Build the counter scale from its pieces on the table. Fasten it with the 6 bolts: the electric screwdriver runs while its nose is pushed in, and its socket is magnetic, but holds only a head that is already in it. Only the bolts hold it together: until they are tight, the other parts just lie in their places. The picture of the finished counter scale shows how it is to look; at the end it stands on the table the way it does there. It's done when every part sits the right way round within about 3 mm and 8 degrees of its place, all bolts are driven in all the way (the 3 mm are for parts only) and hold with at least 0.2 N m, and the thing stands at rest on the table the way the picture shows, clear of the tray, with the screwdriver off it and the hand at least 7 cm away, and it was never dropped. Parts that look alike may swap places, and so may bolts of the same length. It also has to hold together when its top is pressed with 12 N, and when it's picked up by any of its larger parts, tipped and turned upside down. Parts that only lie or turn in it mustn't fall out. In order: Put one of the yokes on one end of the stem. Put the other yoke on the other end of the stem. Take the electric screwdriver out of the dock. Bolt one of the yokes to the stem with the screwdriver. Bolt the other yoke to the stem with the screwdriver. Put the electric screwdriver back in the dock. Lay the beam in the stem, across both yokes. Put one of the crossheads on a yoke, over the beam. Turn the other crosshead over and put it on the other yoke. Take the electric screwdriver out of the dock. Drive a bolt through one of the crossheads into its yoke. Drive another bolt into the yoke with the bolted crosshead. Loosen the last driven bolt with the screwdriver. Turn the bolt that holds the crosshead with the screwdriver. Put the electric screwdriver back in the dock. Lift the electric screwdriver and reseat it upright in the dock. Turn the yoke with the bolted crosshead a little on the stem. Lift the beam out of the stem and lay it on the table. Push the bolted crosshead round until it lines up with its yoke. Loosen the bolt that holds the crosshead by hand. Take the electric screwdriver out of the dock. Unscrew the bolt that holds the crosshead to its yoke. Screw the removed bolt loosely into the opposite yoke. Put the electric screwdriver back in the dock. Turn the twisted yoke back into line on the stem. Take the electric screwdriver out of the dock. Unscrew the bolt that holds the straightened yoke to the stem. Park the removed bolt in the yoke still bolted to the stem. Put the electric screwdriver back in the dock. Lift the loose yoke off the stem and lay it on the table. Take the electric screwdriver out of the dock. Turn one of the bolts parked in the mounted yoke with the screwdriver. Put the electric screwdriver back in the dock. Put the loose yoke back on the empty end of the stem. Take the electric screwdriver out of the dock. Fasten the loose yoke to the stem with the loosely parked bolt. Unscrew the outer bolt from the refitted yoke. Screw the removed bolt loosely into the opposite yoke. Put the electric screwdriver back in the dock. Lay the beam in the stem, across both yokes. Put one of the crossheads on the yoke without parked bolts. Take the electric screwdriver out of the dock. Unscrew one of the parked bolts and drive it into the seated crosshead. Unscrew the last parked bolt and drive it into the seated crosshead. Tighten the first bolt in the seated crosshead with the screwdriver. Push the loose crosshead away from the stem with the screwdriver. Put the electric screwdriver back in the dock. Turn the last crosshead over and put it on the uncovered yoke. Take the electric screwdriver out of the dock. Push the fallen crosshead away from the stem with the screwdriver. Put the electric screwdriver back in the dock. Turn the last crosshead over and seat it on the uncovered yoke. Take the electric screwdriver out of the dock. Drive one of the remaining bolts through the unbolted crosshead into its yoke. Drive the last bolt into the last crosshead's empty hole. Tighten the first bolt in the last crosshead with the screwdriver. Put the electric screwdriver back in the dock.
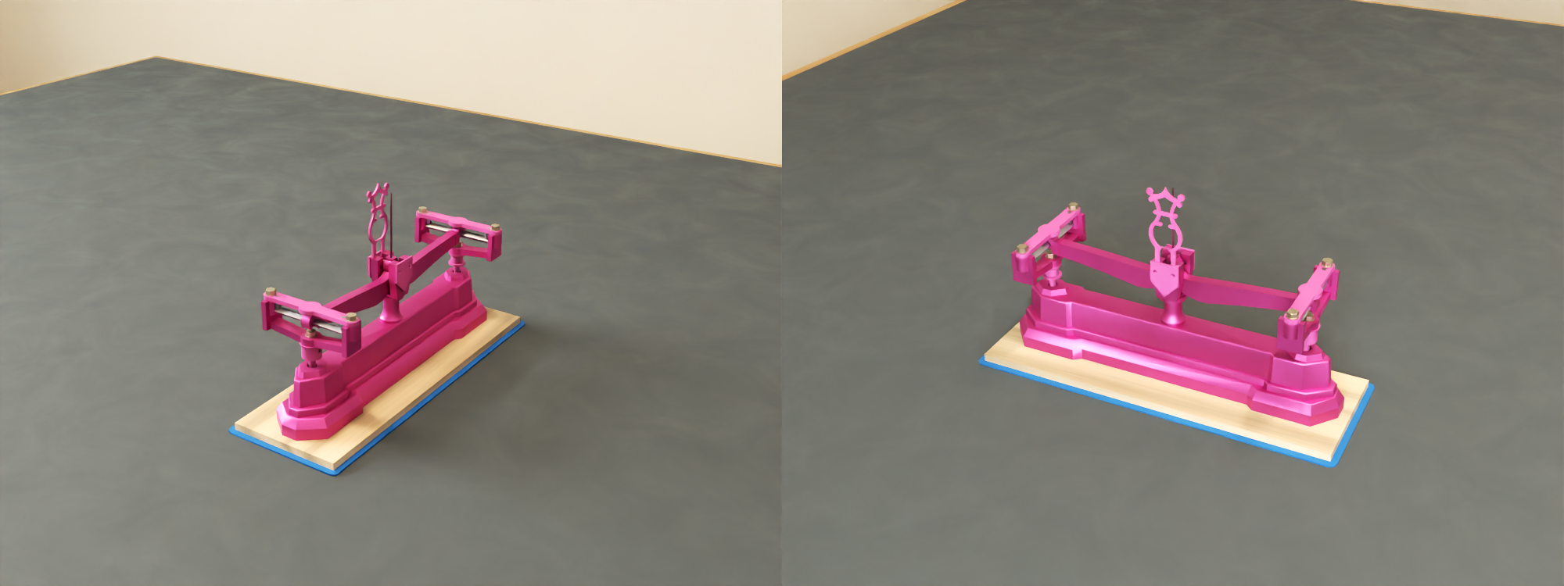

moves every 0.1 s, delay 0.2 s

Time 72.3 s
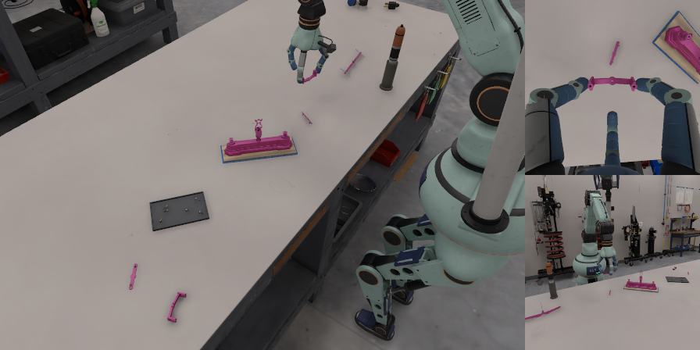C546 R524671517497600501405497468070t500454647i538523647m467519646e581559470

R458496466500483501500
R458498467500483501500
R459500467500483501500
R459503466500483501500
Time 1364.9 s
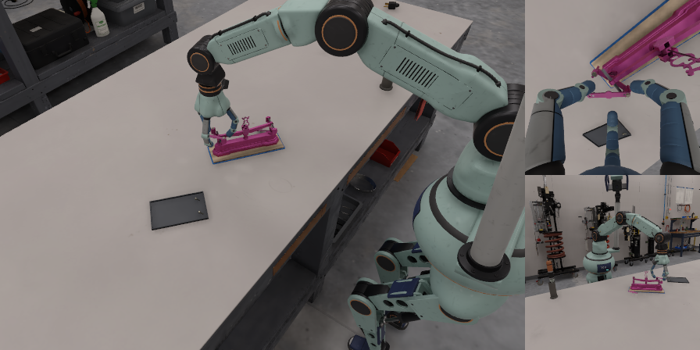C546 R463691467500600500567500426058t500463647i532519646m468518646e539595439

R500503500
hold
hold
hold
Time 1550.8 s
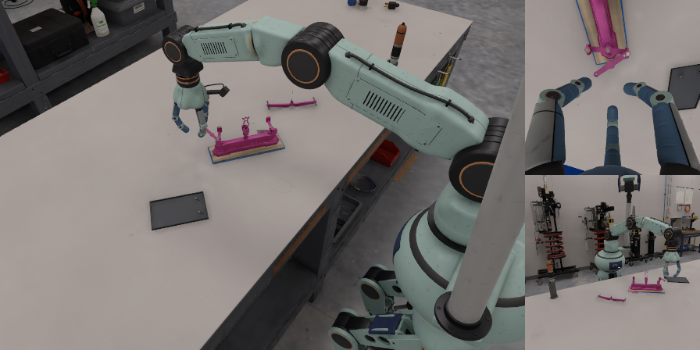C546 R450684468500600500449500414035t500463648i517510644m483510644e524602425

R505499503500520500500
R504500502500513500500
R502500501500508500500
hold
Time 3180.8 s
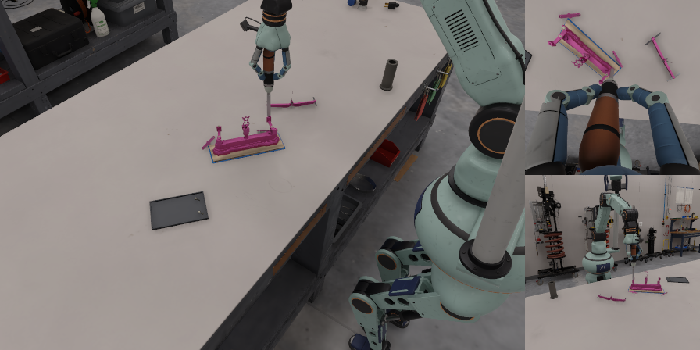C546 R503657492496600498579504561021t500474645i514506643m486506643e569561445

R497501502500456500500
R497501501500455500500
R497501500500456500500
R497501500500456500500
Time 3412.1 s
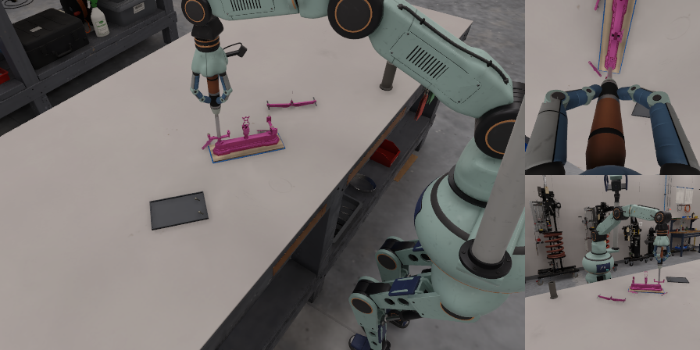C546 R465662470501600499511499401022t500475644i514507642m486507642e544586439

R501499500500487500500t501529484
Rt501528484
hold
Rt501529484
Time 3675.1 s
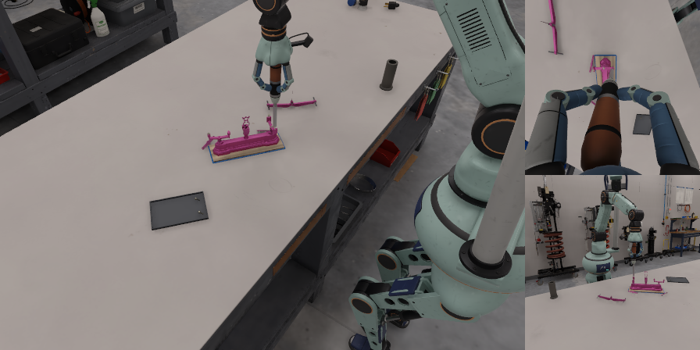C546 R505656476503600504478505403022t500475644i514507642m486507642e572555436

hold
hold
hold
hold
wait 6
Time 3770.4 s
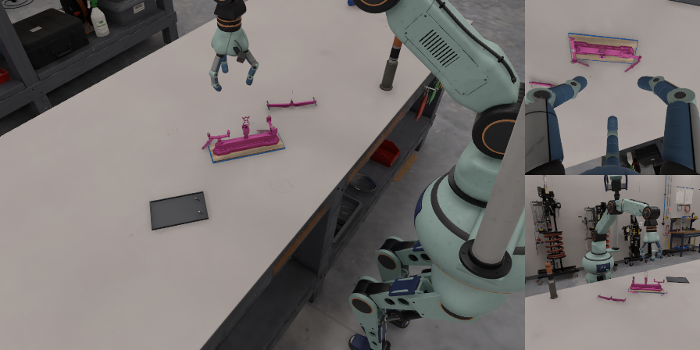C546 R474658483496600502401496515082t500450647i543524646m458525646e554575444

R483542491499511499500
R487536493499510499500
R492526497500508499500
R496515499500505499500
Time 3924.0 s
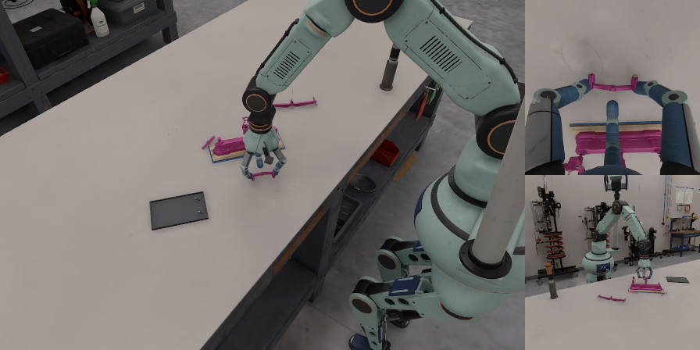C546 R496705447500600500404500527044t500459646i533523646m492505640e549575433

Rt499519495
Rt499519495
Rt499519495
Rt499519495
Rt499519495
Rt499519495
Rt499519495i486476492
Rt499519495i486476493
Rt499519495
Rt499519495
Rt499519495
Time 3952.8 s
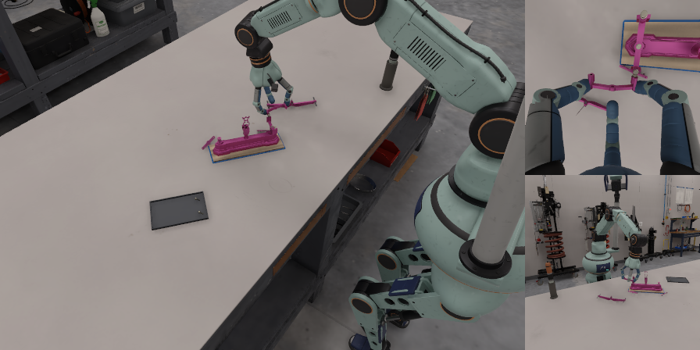C546 R505689503523597504404522519045t500459647i533522646m492505640e553587456

Rt499519495
Rt499519495
Rt499519495
Rt499519495
Rt499519495
Rt499519495
Rt499519495
Rt499519495i485476492
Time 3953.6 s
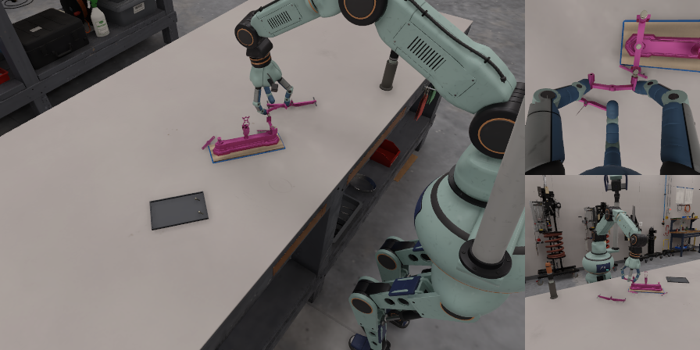C546 R505689503523597504404522519045t500459647i533522646m492505640e553587456

Rt499519495
Rt499519495
Rt499519495
Rt499519495
Rt499519495
Rt499519495
Rt499519495
Rt499519495
Rt499519495
Rt499519495
Rt499519495
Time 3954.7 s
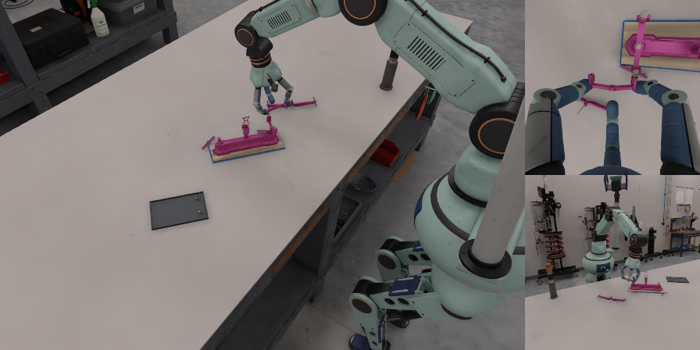C546 R505689503523597504404522519045t500459647i533522646m492505640e553587456

Rt499519495
Rt499519495i486476492
Rt499519495
Rt499519495
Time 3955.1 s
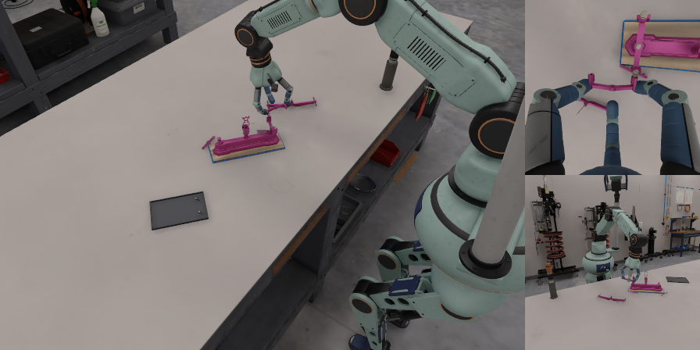C546 R505689503523597504404522519045t500459647i533522646m492505640e553587456

Rt499519495
Rt499519495
Rt499519495
Rt499519495
Rt499519495
Rt499519495
Rt499519495
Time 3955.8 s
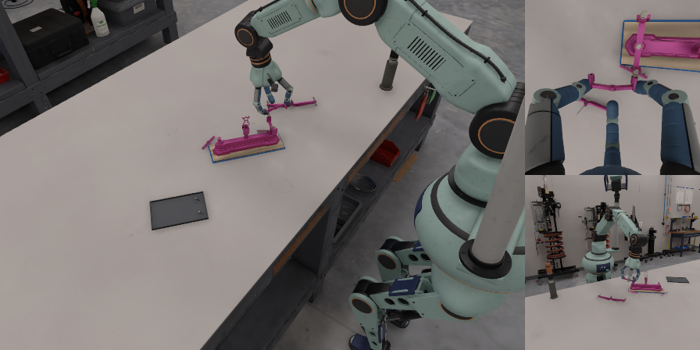C546 R505689503523597504404522519045t500459647i533522646m492505640e553587456

Rt499519495
Rt499519495
Rt499519495
Rt499519495
Rt499519495
Rt499519495
Rt499519495
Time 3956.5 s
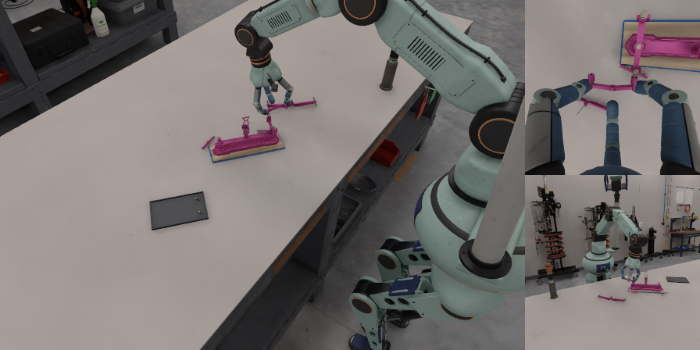C546 R505689503523597504404522519045t500459647i533522646m492505640e553587456

Rt499519495
Rt499519495
Rt499519495
Rt499519495
Rt499519495
Rt499519495
Rt499519495
Rt499519495
Rt499519495
Rt499519495
Rt499519495
Rt499519495
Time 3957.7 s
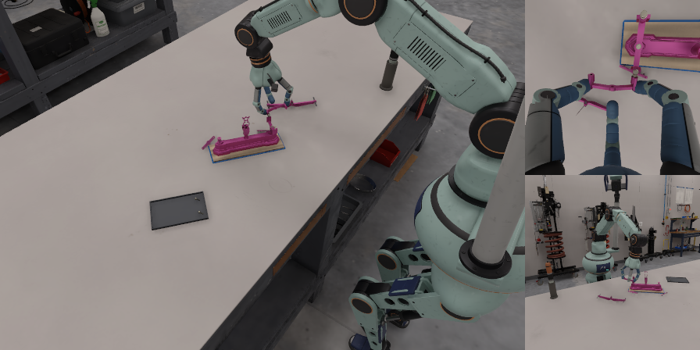C546 R505689503523597504404522519045t500459647i533522646m492505640e553587456

Rt499519495i486476493
Rt499519495
Rt499519495
Rt499519495
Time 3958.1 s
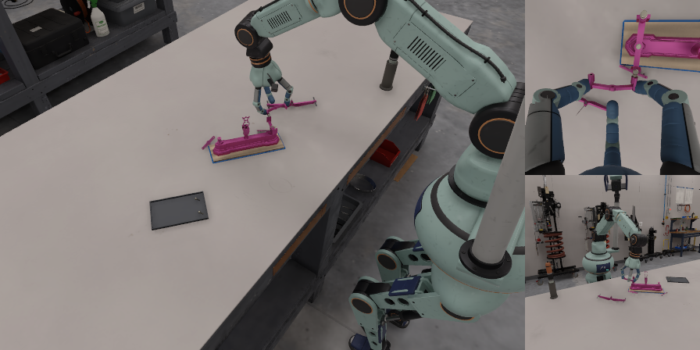C546 R505689503523597504404522519045t500459647i533522646m492505640e553587456

Rt499519495
Rt499519495
R500501500t499519495
Rt499519495
Rt499519495
Rt499519495
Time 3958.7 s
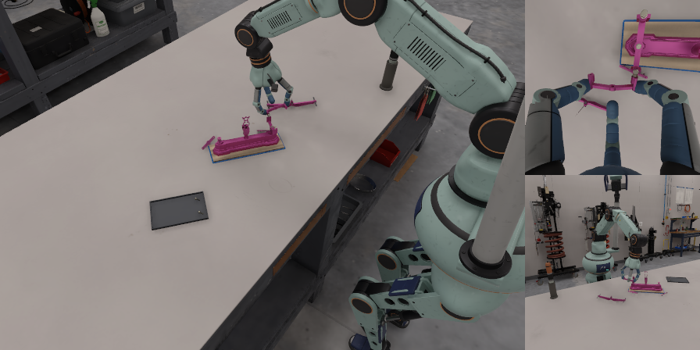C546 R505690503523597504404522519045t500459647i534522646m492505640e553588456

Rt499519495
Rt499519495
Rt499519495
Rt499519495
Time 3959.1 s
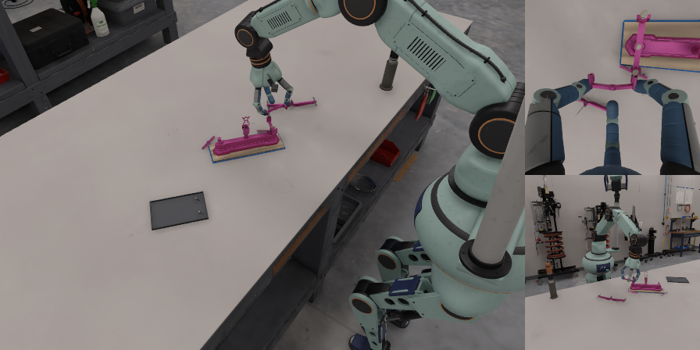C546 R505690503523597504404522519045t500459647i534522646m492505640e553588456

Rt499519495i484477492
Rt499519495
Rt499519495
Rt499519495
Rt499519495
Rt499519495
Rt499519495
Rt499519495
Rt499519495
Rt499519495i484478492
Rt499519495
Rt499519495
Rt499519495
Rt499519495
Rt499519495i483478492
Rt499519495
Rt499519495
Rt499519495
Rt499519495
Rt499519495
Rt499519495
Rt499519495
Rt499519495
Rt499519495
Rt499519495
R500501500t499519495
Rt499519495
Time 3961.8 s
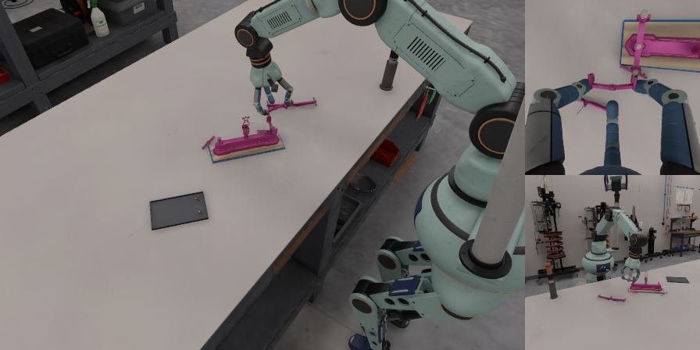C546 R505690503523597504404522519045t500459647i534522646m492505640e553587456

Rt499519495
Rt499519495
Rt499519495
Rt499519495i482478492
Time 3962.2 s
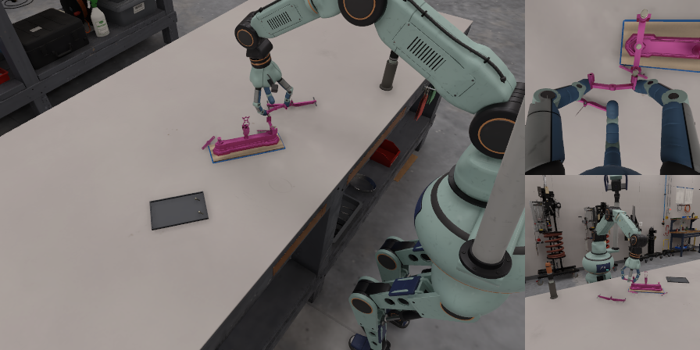C546 R505690503523597504404522519045t500459647i534522646m492505640e553588456

Rt499519495
Rt499519495
Rt499519495
Rt499519495
Rt499519495
Rt499519495
Rt499519495
Rt499519495i482479492
Rt499519495
R500500499t499519495
Rt499519495
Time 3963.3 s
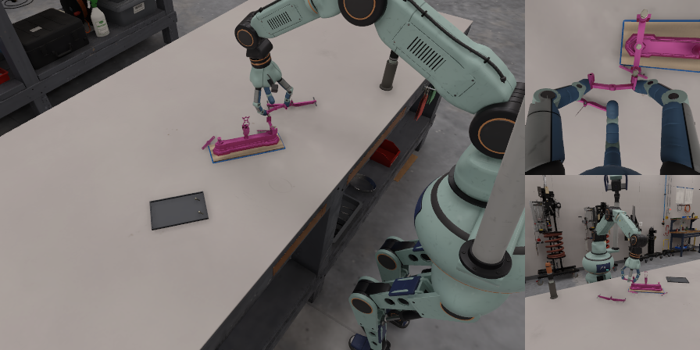C546 R505690503523597504404522519045t500459647i534522646m492505640e553588456

Rt499519495
Rt499519495i483478492
Rt499519495
Rt499519495
Rt499519495
Rt499519495
Rt499519495
Rt499519495
Rt499519495
Rt499519495
Rt499519495
Rt499519495
Rt499519495
Rt499519495
R500501500t499519495
Rt499519495
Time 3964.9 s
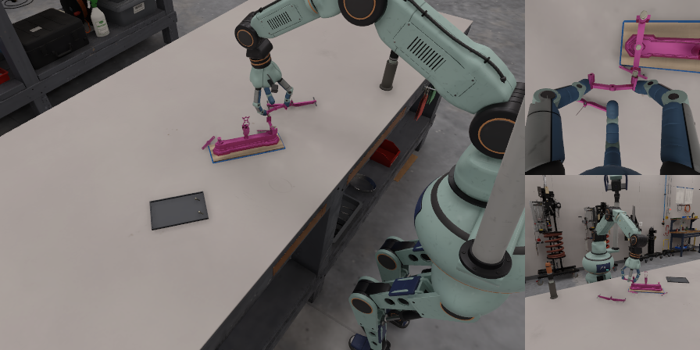C546 R505690503523597504404522519045t500459647i534522646m492505640e553588456

Rt499519495
Rt499519495
Rt499519495
Rt499519495
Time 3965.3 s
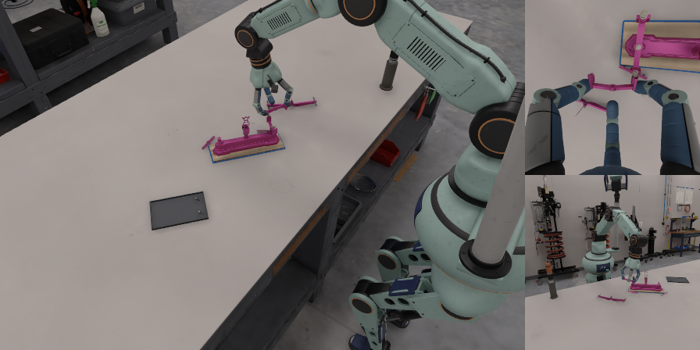C546 R505690503523597504404522519045t500459647i534522646m492505640e552588456

Rt499519495
Rt499519495
Rt499519495
Rt499519495
Rt499519495
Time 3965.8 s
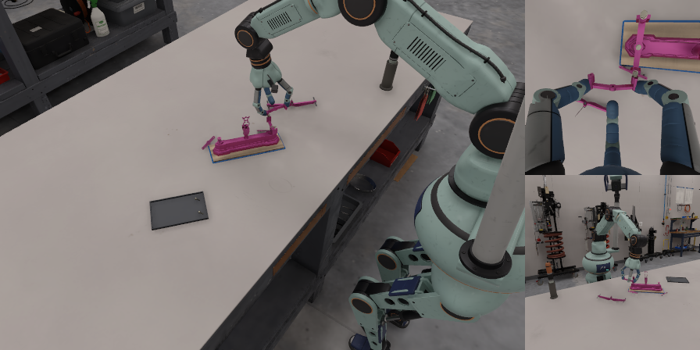C546 R505690503523597504404522519045t500459647i534522646m492505640e552588456

Rt499519495
Rt499519495
Rt499519495
Rt499519495
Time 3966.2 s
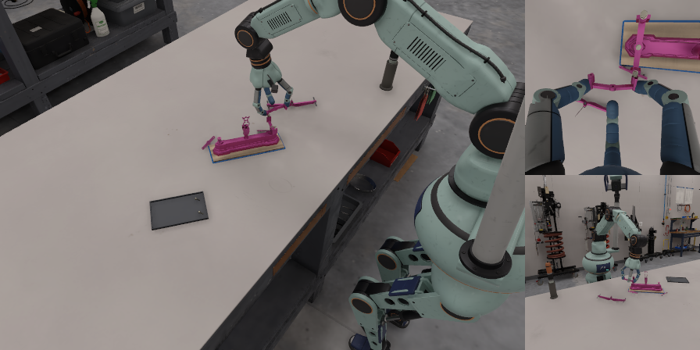C546 R505690503523597504404522519045t500459647i534522646m492505640e552588456

Rt499519495
Rt499519495
Rt499519495
Rt499519495
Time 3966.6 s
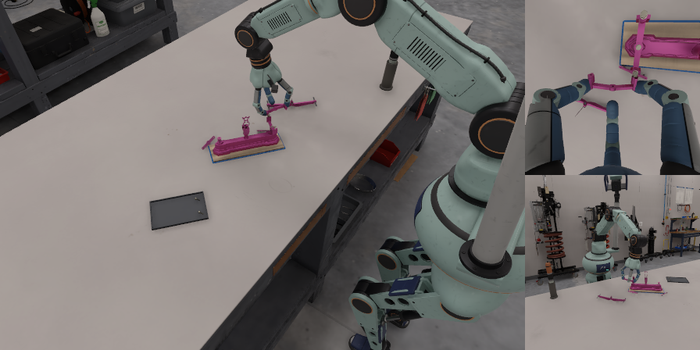C546 R505690503523597504404522519045t500459647i534522646m492505640e552588456

Rt499519495
Rt499519495
Rt499519495
Rt499519495
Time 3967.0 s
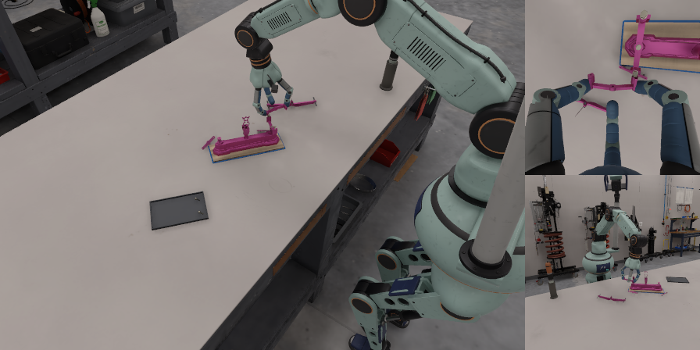C546 R505690503523597504404522519045t500459647i534522646m492505640e552588456

Rt499519495
Rt499519495
Rt499519495
Rt499519495
Rt499519495
Rt499519495
Rt499519495
Rt499519495
Rt499519495
Rt499519495
Rt499519495
Rt499519495
Rt499519495
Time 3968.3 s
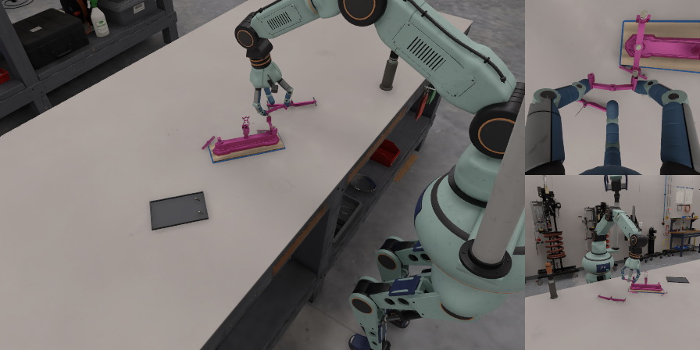C546 R505690503523597504404522519045t500459647i534522646m492505640e552588456

Rt499519495
Rt499519495
Rt499519495
Rt499519495
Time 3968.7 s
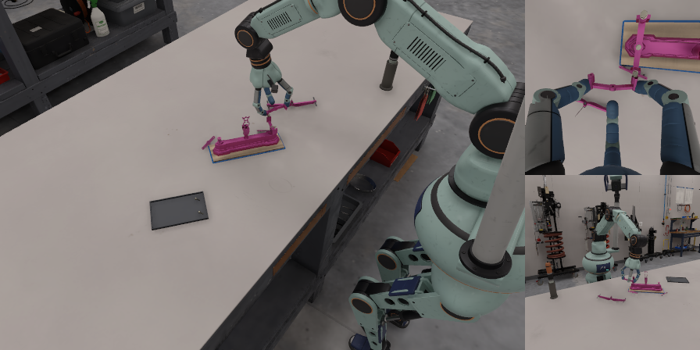C546 R505690503523597504404522519045t500459647i534522646m492505640e552588456

Rt499519495
Rt499519495
Rt499519495
Rt499519495
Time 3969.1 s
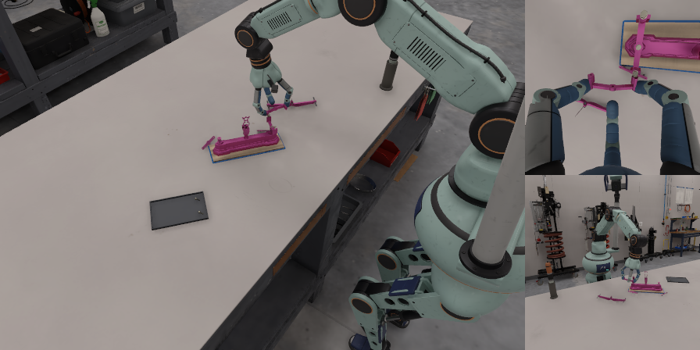C546 R505690503523597504404522519045t500459647i534522646m492505640e552588456

Rt499519495
Rt499519495
Rt499519495
Rt499519495
Rt499519495
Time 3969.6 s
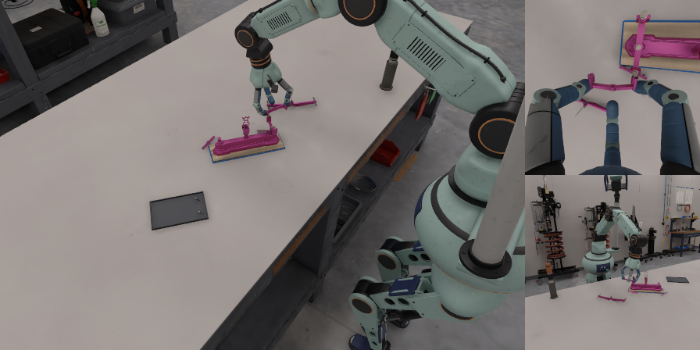C546 R505690503523597504404522519045t500459647i534522646m492505640e552588456

Rt499519495
Rt499519495
Rt499519495
Rt499519495i484478492
Rt499519495
Rt499519495
Rt499519495
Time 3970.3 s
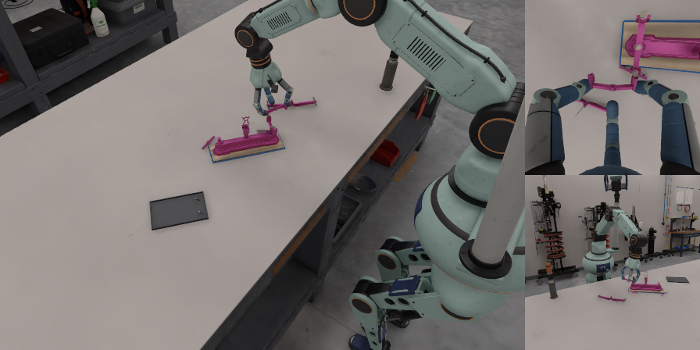C546 R505690503523597504404522519045t500459647i534522646m492505640e552588456

Rt499519495
Rt499519495
Rt499519495
Rt499519495
Rt499519495
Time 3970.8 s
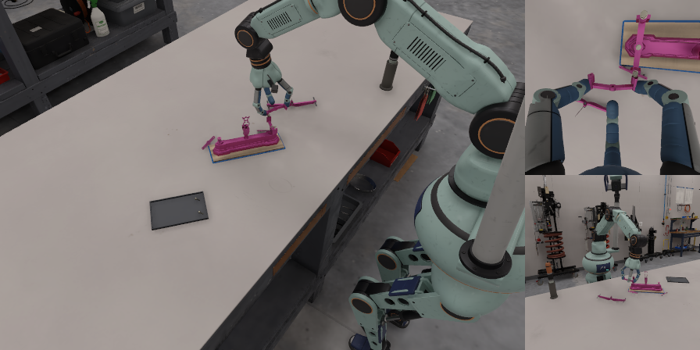C546 R505690503523597504404522519045t500459647i534522646m492505640e552588456

Rt499519495
Rt499519495
Rt499519495
Rt499519495
Rt499519495
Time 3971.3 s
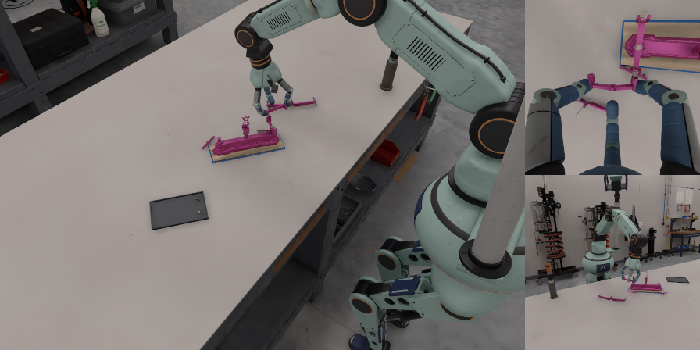C546 R505690503523597504404522519045t500459647i534522646m492505640e552588456

R500500499t499519495
Rt499519495
Rt499519495
Rt499519495
Rt499519495
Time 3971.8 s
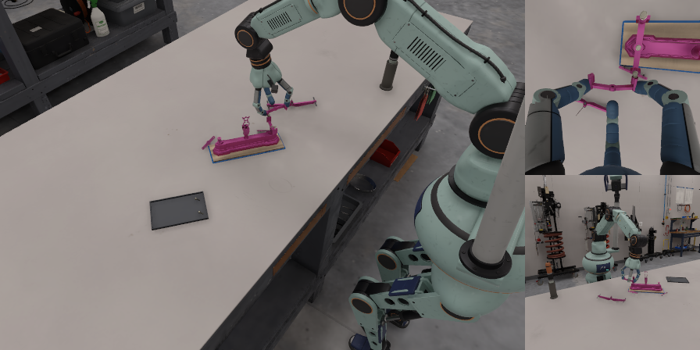C546 R505690502523597504404522519045t500459647i533522646m492505640e552588456

Rt499519495
Rt499519495
Rt499519495
Rt499519495
Rt499519495i485477493
Rt499519495
Rt499519495
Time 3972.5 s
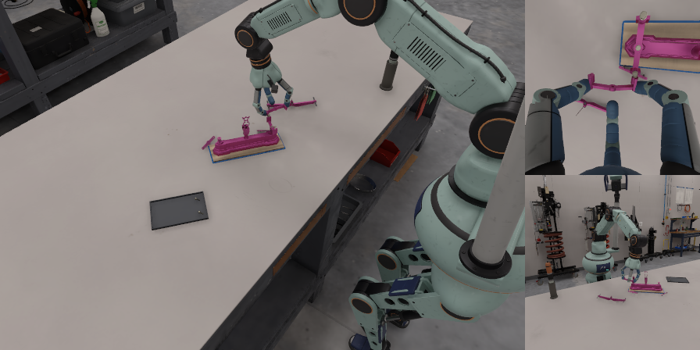C546 R505690502523597504404522519045t500459647i533522646m492505640e552588456

Rt499519495
Rt499519495
Rt499519495
Rt499519495
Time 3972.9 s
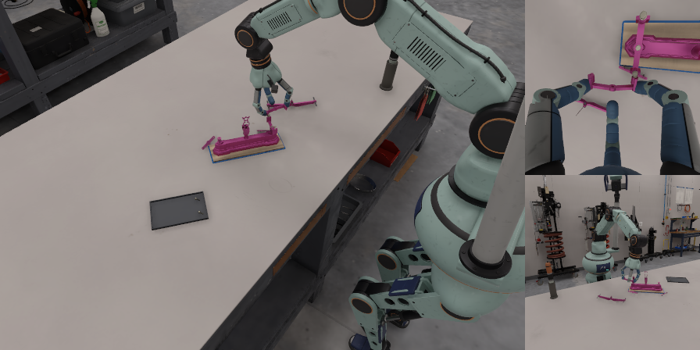C546 R505690502523597504404522519045t500459647i533522646m492505640e552588456

Rt499519495
R501500499t499519495
Rt499519495
R501499500t499519495
Rt499519495
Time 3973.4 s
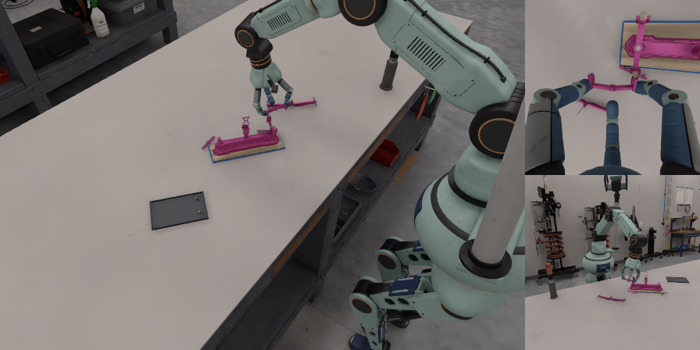C546 R505690502523597504404522519045t500459647i533523646m492505640e553587456

Rt499519495
Rt499519495
Rt499519495i486477493
Rt499519495
Rt499519495
Rt499519495
Rt499519495
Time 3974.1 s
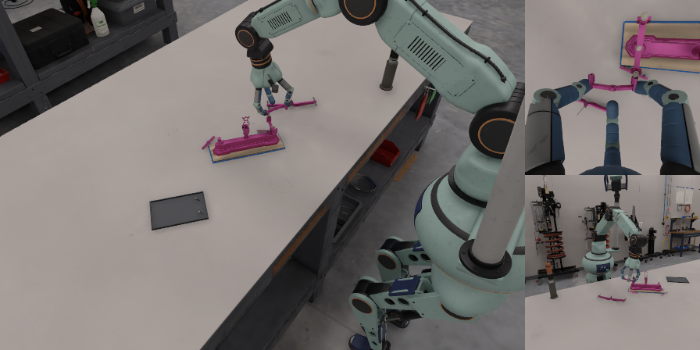C546 R505690502523597504404522519045t500459647i533523646m492505640e553587456

Rt499519495
Rt499519495
Rt499519495
Rt499519495
Rt499519495
Rt499519495
Rt499519495
Rt499519495
Rt499519495
Rt499519495
Rt499519495i486476493
Rt499519495
Rt499519495
Rt499519495
Rt499519495
Rt499519495
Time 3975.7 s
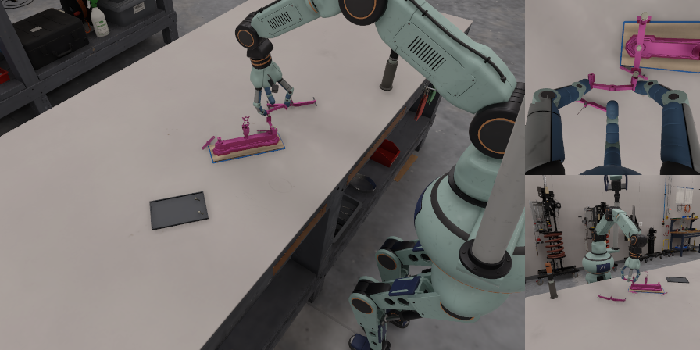C546 R505690502523597504404522519045t500459647i533522646m492505640e553587456

Rt499519495i487476493
Rt499519495
Rt499519495
Rt499519495
Rt499519495
Rt499519495
Rt499519495
Rt499519495
Rt499519495
Rt499519495
Rt499519495
Rt499519495
Rt499519495
Rt499519495
Rt499519495
Rt499519495
Rt499519495
Rt499519495
Rt499519495
Rt499519495
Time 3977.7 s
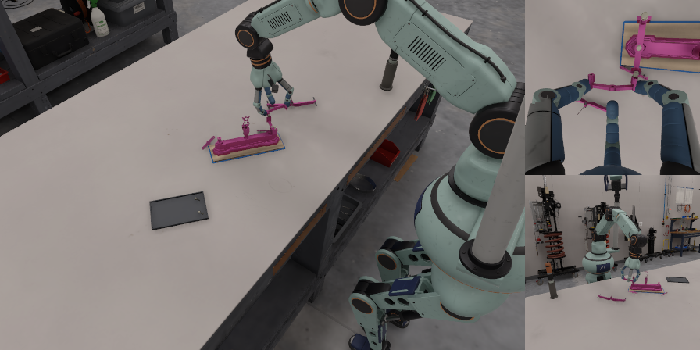C546 R505690502523597504404522519045t500459647i533522646m492505640e553587456

Rt499519495
Rt499519495
Rt499519495
Rt499519495
Rt499519495
Rt499519495
Rt499519495
Rt499519495
Rt499519495
Rt499519495
Rt499519495
Rt499519495
Rt499519495
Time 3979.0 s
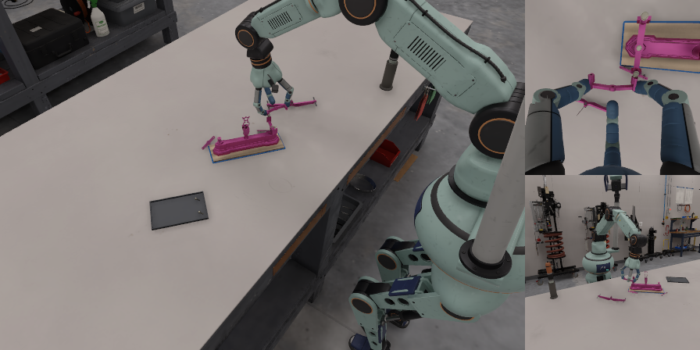C546 R505690502523597504404522519045t500459647i533522646m492505640e553587456

Rt499519495
Rt499519495
Rt499519495
Rt499519495
Rt499519495
Rt499519495
R500500499t499519495
Rt499519495
Rt499519495
Rt499519495
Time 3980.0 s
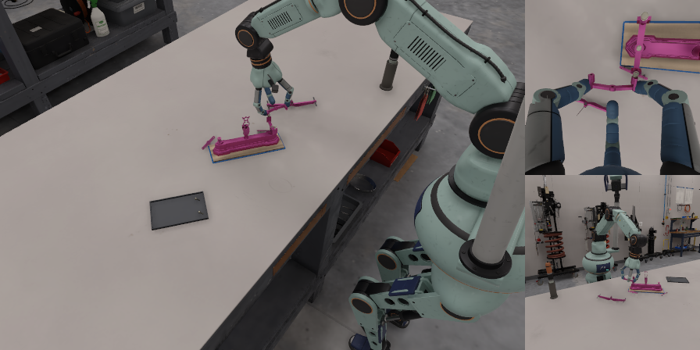C546 R505690502523597504404522519045t500459647i533522646m492505640e553587455

Rt499519495
Rt499519495
Rt499519495
Rt499519495
Rt499519495
Rt499519495
Rt499519495
Rt499519495
Rt499519495
